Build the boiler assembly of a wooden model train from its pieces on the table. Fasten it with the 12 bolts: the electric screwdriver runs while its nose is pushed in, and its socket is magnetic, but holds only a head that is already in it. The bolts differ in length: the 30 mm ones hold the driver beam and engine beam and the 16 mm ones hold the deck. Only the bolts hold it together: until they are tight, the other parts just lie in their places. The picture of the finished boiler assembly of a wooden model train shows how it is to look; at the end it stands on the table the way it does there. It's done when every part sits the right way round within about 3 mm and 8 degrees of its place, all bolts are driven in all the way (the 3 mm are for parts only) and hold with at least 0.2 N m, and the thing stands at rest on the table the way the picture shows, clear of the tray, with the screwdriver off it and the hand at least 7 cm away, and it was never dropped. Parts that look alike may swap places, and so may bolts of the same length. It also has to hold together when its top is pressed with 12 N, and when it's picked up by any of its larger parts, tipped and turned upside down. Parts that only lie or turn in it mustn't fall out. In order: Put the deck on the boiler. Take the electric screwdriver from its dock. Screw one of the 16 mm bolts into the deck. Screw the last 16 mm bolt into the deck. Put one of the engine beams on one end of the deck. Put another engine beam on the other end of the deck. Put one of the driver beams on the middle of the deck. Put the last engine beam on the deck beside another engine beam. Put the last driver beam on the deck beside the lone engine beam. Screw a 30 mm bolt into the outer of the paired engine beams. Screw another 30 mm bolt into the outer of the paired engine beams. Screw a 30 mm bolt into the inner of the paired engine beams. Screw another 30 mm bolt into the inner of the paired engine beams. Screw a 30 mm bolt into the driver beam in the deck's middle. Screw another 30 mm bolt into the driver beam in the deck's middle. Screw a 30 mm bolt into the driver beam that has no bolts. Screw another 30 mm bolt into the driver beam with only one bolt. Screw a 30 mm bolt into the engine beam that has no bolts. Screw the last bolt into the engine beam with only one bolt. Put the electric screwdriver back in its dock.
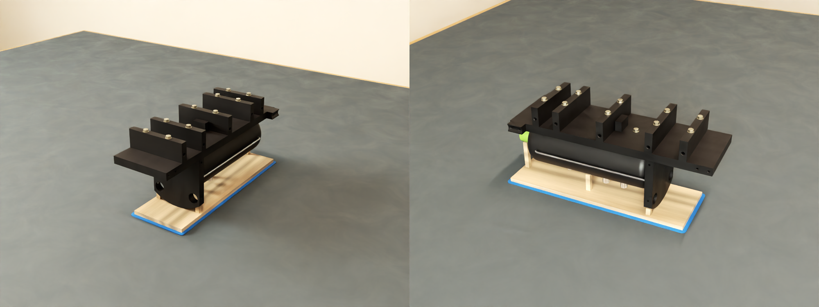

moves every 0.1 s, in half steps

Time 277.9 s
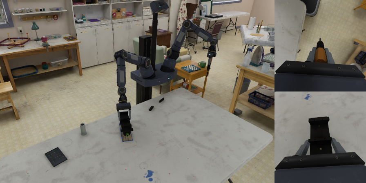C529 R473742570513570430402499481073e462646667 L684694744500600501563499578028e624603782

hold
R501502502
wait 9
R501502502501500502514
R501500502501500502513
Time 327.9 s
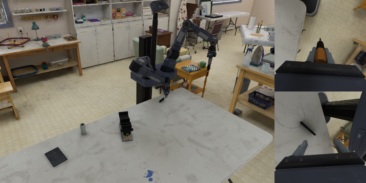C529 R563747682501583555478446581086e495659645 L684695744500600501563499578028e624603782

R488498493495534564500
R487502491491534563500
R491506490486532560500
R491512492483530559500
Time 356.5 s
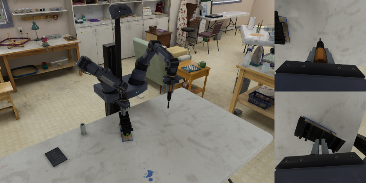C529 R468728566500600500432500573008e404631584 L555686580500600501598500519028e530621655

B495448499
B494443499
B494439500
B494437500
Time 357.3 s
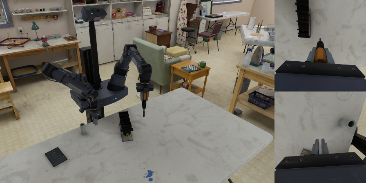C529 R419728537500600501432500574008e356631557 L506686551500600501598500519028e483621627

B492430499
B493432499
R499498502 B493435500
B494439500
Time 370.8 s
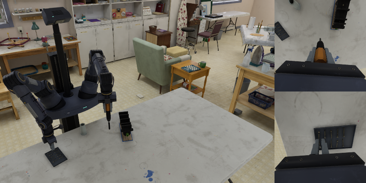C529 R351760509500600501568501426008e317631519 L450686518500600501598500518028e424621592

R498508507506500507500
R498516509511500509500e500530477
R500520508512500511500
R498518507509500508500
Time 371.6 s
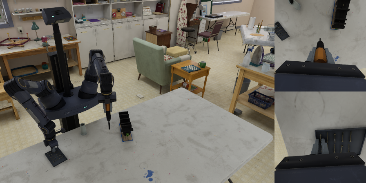C529 R350766511491599510567513427008e319639513 L450686518500600501598499518028e424620592

R501500498
R503500497
R504500499
R504498499498498499500
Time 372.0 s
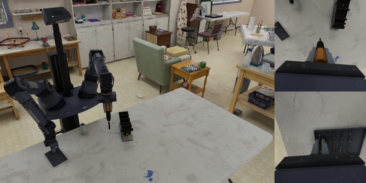C529 R351766510491599510567513427008e319639513 L450686518500600501598499518028e424620592

R502500499495498495500
R501500502491500492500
R499500502489500491500
R499500502489500491500
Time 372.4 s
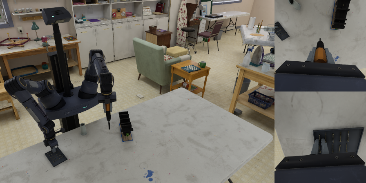C529 R351766510497600504568505427008e320637514 L450686518500600501598499518028e424620592

R499500504494500493500
R501500504497500497500
R501500504
hold
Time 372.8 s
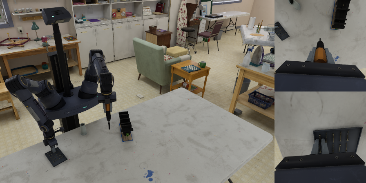C529 R351766510500600501568501427008e321636515 L450686518500600501598499518028e424620592

hold
hold
hold
R501500502500500500492
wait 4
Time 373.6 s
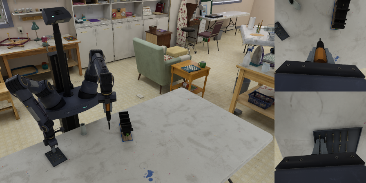C529 R351766510500600501568501427002e321636515 L450686518500600501598500518028e424620592

hold
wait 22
R499496502 L501498504
R501490502 L504498505
R507480494500502494500 L509500508
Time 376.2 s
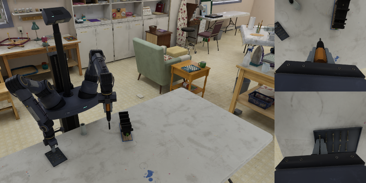C529 R351766510500600501568501427002e320635516 L450686518500600501598500518028e424620592

R515472485501504489500 L513502511
R528468473504506484500 L512508511
R542466459504508478500 L510512512
R553468445505510474500e439530490 L506512507
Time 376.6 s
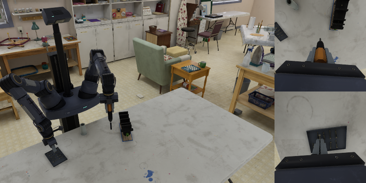C529 R357759504512599503564495424002e310635516 L453689520500600501598500518028e425620593

R561472435507510473500 L504512505
R566474431507510473500 L499508504
R570476432507510473500 L499502502
R576476437507510473500
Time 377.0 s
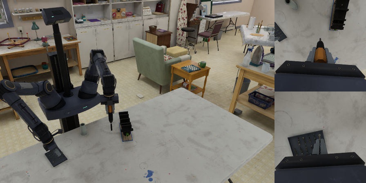C529 R371753489531595507556487418002e302645512 L453691520500600501598499518028e426620593

R580476444507510473500e495562474
R588474450508510471500
R590474458510510470500
R597472468512510470500
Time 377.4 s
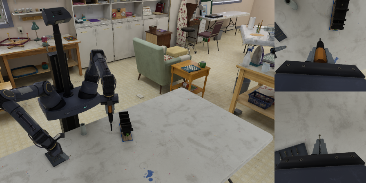C529 R390748477551585511547483413002e303658507 L453691520500600501598499518028e426621593

R600472480512510468500
R599472497514510467500
R598472514515510467500e519562486
R596472531514510467500
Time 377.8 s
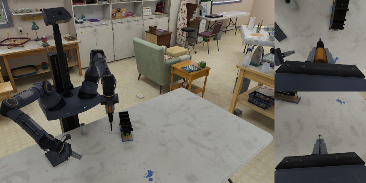C529 R412742476571569515536483408002e308671503 L453691520500600501598499518028e426621593

R589472543514510467500
R582474556514508469500
R577478565515506471500e512564497
R571482573515504471500 Le503502495
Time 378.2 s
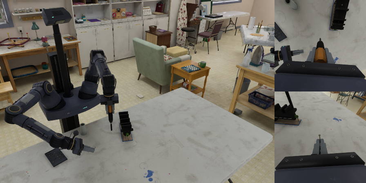C529 R431737487586548517526486405002e311682502 L453691520500600501598499518028e425622593

R564484578515504473500
R559484583515504473500
R557490584516504475500
R550490581513504473500
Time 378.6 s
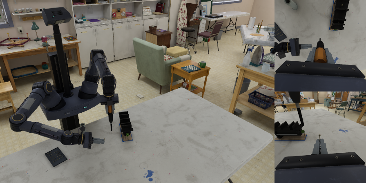C529 R442735502593531518522492403002e314697503 L453691520500600501598500518028e426621593

R544498581515502473500
R536502567514502475500
R527502553511502480500
R518504532507500488500
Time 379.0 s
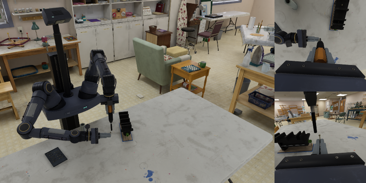C529 R452735518598509519519499402002e317719510 L453691520500600501598500518028e426621593

R509502518504500493500
R505500509
hold
hold
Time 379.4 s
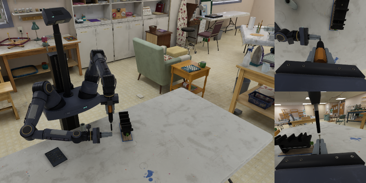C529 R454735521598506519519501402002e318724512 L453691520500600501598500518028e426621593

hold
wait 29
L501500502
L501504502
L501504502
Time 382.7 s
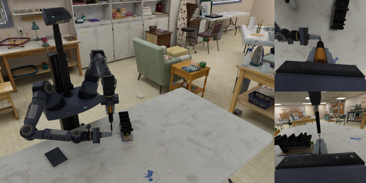C529 R454735521598506519519501402002e318723512 L453691520500600501598500518028e426621593

L501502502
L499502502
hold
L499498504500486500500
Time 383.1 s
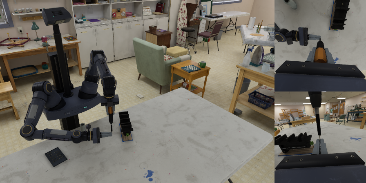C529 R454735521598506519519501402002e318723512 L453693520500600501598500518028e426621593

L501498504500464500500
L501498502500438500500
L501498502500418500500
L499498502500406500500
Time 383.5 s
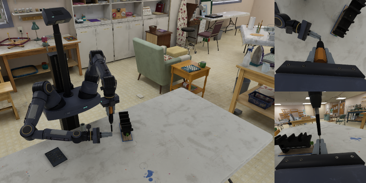C529 R454735521598506519519501402002e318723512 L454693520500600501581500559028e424621592

L499498502499404498500
L499498502499400498500
L501498502500400500500
L501498502500400500500
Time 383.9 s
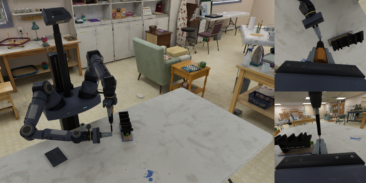C529 R454736521598506519519501402002e318723512 L454693520500600501519499598028e420622590

L501498502499400498500
L499498502499402498500e475504484
L501498504498402499500
L499500502498400499500
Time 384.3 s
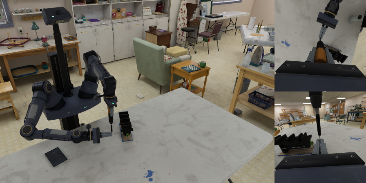C529 R454735521598506519519501402002e318723512 L454693520500600501446499584028e415622587

L501500502500398500500
L501498502500404500500
L501498502499416498500
L499498504499436498500
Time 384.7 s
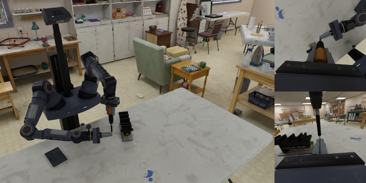C529 R454735521598506519519501402001e318723512 L454693520499600501404499527028e411624585

L499498504498460499500
L499496502498480499500
hold
L501494502
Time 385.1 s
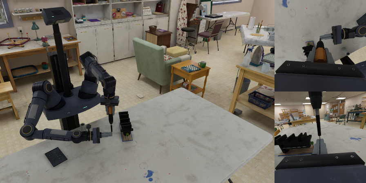C529 R454735521598506519519501402001e318723512 L453693520500600501400500508028e410624585

L501494502500500500500
L501494502
hold
L501494504
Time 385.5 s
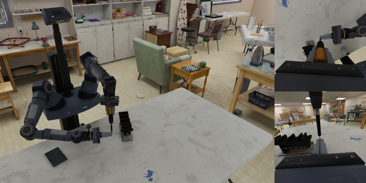C529 R454735521598506519519501402001e318723512 L453693520499600501400499508028e410624584

hold
hold
hold
hold
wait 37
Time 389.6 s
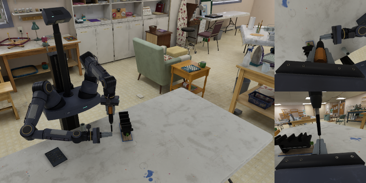C529 R454735521598506519519501402001e318723512 L454693520499600501400499508028e410624585

hold
hold
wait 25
R501498502500500500514
R501498502500500500508 L501500502
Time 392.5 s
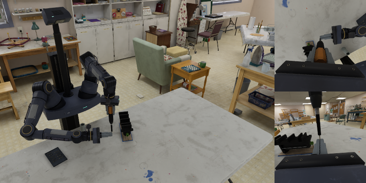C529 R454735521598506519519501402001e318723512 L454693520499600501400499508028e410624585

hold
R499498502
L499498502
hold
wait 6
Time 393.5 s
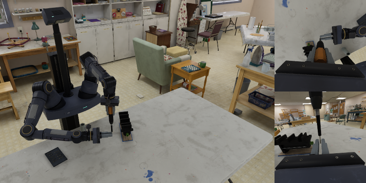C529 R454735521598506519519501402008e318723512 L454693520500600501400499508028e410624585

hold
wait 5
R494498502 L502494506500504500500
R488498501 L502488508500510500500
R473502499497500505500 L509482516498522501500
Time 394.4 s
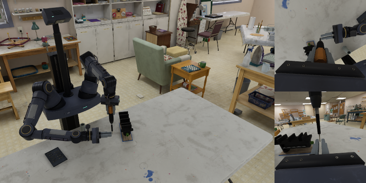C529 R452735521598506519519501402008e317723512 L454692521500600501401499514028e410623585

R455506494493500510500 L515476525498536501500
R435512491487498520500 L522474535500550500500
R424518488482496530500 L527476542500558500500
R415524487475494536500 L535482548500562500500e521480531
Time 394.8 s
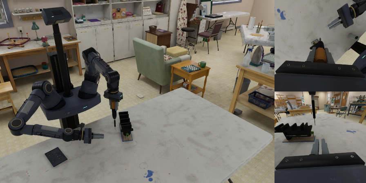C529 R437739518595526519521493402008e307707506 L460688529500600501414499551028e414618591

R407528487472492541500 L540486553500564500500
R402528486473492545500 L541492557500566500500
R402530484473490545500e501342504 L539498557500568500500
R403530482475488544500 L536504552500566500500
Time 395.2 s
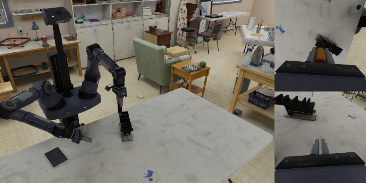C529 R416746514580558516532482407008e303673504 L468687540500600501450499586028e419613600

R400530478476486546500 L534510546500562500500
R403528480476486546500e539382528 L527518538500554500500
R401526482478484548500 L519522530500544500500
R399526483480482547500 L508520521500530500500
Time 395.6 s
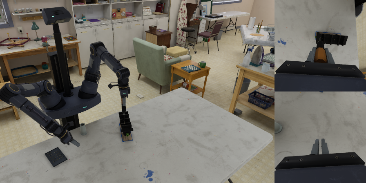C529 R397751510558581512546479414008e309647510 L473691547500600501482499598028e425611606

R397524481482482547500 L503516512500516500500
R395522482483480549500 L500510506500508500500
R395520480483480549500e556454530 L499504502
R403516480485482544500
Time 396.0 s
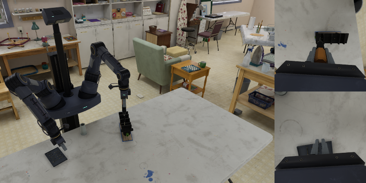C529 R371757505522598505565489425008e319634517 L474694548500600501490499600028e426611606

R410514482489484541500
R434512486492486531500
R456510490496490522500
R478506496498494513500
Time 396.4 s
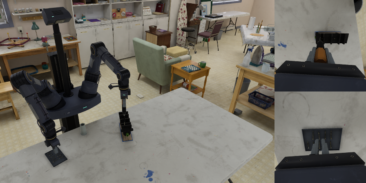C529 R358759501502600501572500431008e327631519 L474694548500600501490499600028e426612606

hold
hold
R498498501
hold
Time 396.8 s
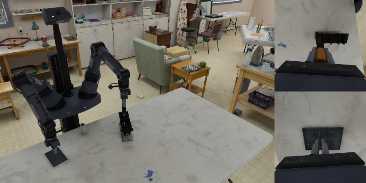C529 R358760501500600501573500432008e328631520 L474694548500600501490499600028e426612606

hold
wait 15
R501506504 L499498502
R501512504 L497500503
R501518504
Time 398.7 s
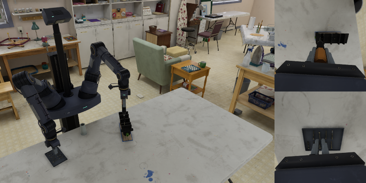C529 R358761501500600501573500432008e329632519 L474694548500600501490499600028e426612606

R499520504500502500500 L497498503
R499516504 L499500502
R501510504 L499500502
R501506502 L499500502
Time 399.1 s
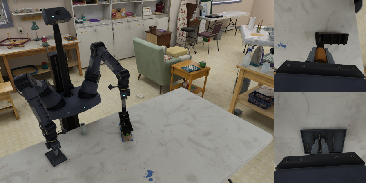C529 R358765502500600501572500431008e331634517 L473695548500600501490499600028e426612606

R499504502 L499500502
R499504502 L499502502
R501504502 L499502502
R501504502
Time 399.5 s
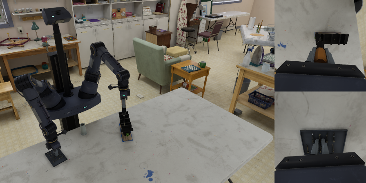C529 R358766502500600501572500431008e332635517 L473695548500600501490499600028e426612606

hold
hold
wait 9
L501498502
L501494502
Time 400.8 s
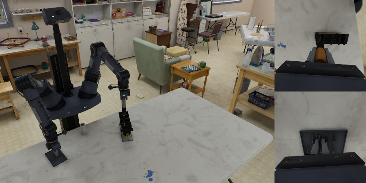C529 R358766502500600501572500431008e332635517 L473695548500600501490499600028e426612606

L501492502
L499490502
hold
L499498502
